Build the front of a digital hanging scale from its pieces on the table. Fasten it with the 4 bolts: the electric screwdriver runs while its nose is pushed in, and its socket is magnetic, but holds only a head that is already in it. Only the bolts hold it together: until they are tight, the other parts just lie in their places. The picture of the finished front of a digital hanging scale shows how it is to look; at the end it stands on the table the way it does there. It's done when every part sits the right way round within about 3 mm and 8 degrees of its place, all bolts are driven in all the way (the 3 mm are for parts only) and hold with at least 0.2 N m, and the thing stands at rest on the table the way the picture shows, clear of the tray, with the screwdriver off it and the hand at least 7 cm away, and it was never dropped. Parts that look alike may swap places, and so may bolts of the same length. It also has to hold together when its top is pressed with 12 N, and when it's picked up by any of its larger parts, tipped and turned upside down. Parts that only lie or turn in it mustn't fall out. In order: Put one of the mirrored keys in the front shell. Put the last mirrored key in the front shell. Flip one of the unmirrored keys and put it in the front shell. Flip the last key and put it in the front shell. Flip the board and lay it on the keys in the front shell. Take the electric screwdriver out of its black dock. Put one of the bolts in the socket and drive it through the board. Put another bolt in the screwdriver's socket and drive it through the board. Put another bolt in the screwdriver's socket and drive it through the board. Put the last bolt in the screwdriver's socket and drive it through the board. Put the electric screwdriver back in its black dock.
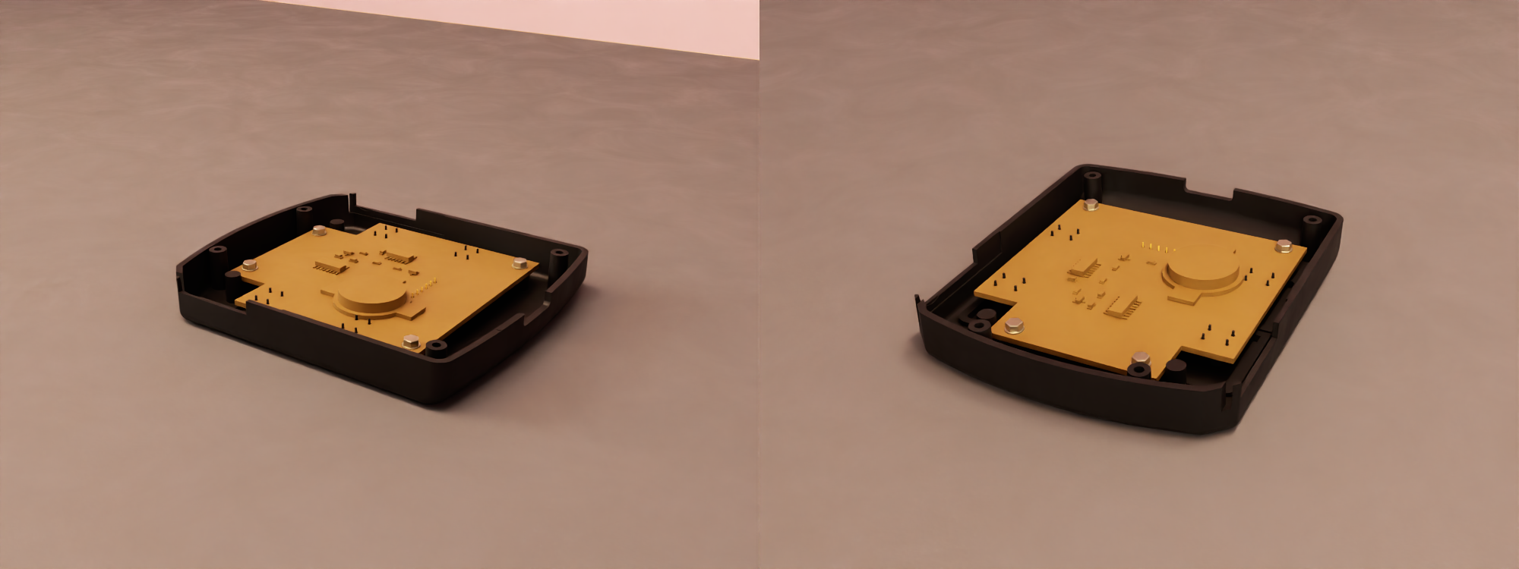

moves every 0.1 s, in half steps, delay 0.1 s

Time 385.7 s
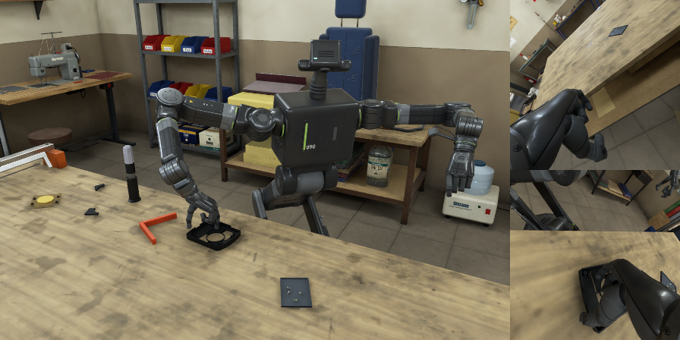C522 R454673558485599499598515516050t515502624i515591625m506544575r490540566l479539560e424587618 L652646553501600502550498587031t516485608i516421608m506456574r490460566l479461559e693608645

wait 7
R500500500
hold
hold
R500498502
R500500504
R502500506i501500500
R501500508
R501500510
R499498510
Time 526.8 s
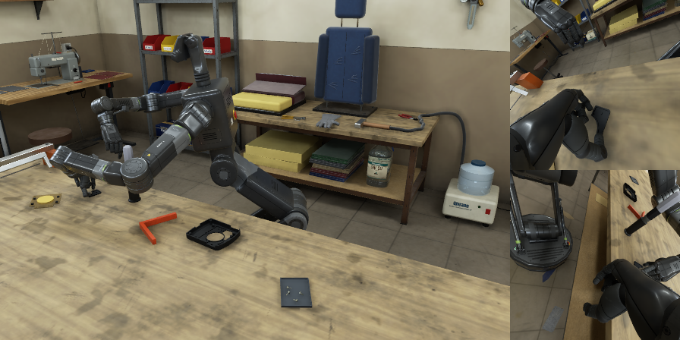C522 R341662705488598518559522422026t515519624i515575625m506544574r490541566l478539559e371624778 L334678634514599499506498400031t516485608i516421608m506456575r490460566l479461559e397639584

Lt500498499i500502499
Lt501496499i501505500
hold
Lt500496500i500502500
Lt500497500i500502499m500500499
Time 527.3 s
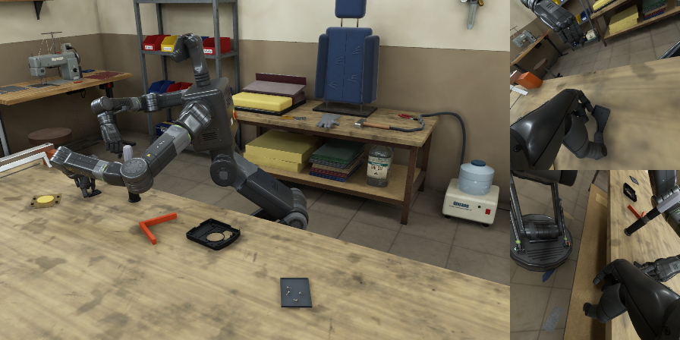C522 R341662705488598518559522422026t515519624i515575625m506544574r490541566l478539559e371624778 L334679634514599499506498400026t517482607i516425608m506456575r490460566l479461559e397639584

Lt500496499i501504498m500500497r500500497l500500498
hold
Lt500496499m500500497r500500497l500500497
Li500504499m500500497r500500497
Lm500500497l500500498
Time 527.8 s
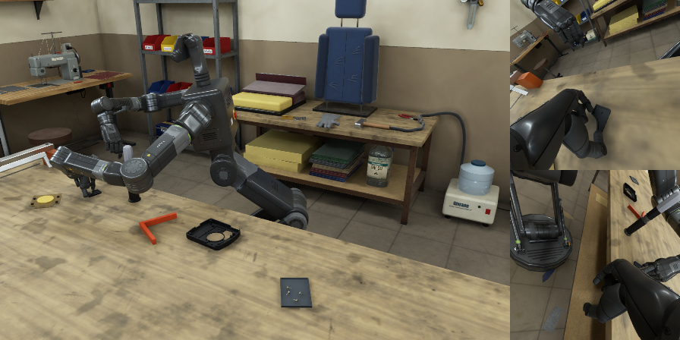C522 R341662705488598518559522422026t515519624i515575625m506544574r490541566l478539559e371624778 L334678635514599499506498400025t516481607i517426607m506456572r490460563l479461557e397639584

Lt501495499m500500497r500500497l500499498
Lm500500497r500500497l500499498
Lm500500497l500499498
Lm500500497r500499498l500499498
Lm500500497l500499498
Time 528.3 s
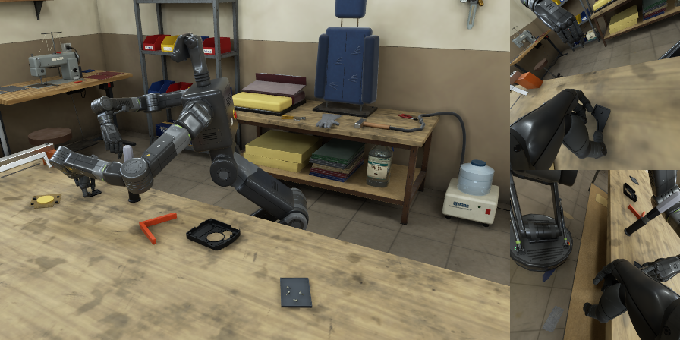C522 R341662705488598518559522422026t515519624i515575625m506544574r490541566l478539559e371624778 L334678635514599499506498400025t516481607i516426607m506456567r491460559l479460554e397639584

Ll500499498
Lm500499498r499499499
hold
Lr499499499
Lr500498499
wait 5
Li500504500
hold
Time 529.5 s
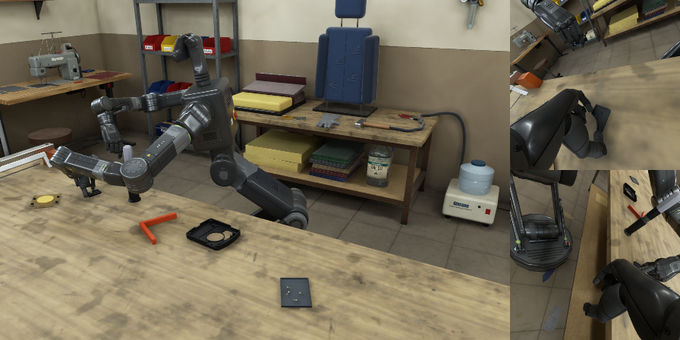C522 R341662705488598518559522422026t515519624i515575625m506544574r490541566l478539559e371624778 L334678635514599499506498400025t516481607i516426607m506455562r490457556l478458551e397639584

Lt500495498
L502498500
L502496500
L502492500
L504480500500498500500
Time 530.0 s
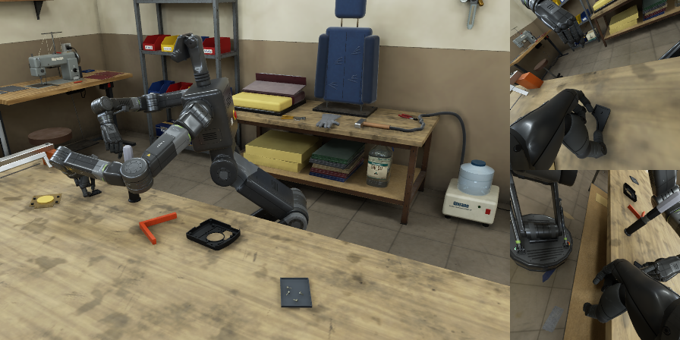C522 R341662705488598518559522422026t515519624i515575625m506544574r490541566l478539559e371624778 L334678634514599499506498400025t516480606i516426608m506455562r490457556l478458551e397639584

L504464502500496500500
L506444502500492500500i501505498
L510426503500488500500
L514412501500482500500
L518402501500476500500
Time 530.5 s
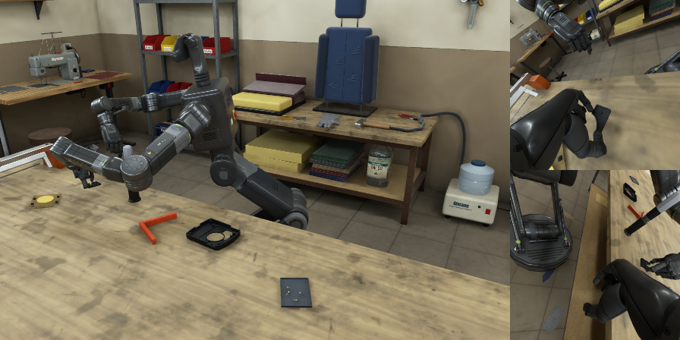C522 R341662705488598518559522422026t515519624i515575625m506544574r490541566l478539559e371624778 L335667634514599500512498401025t516480606i516425608m506455562r490457556l478458551e398636582

L520398503500472500500
L520396503500472500500e514458477
L520394503500472500500t501496499
L522396503500472498500
L522398503500470498500
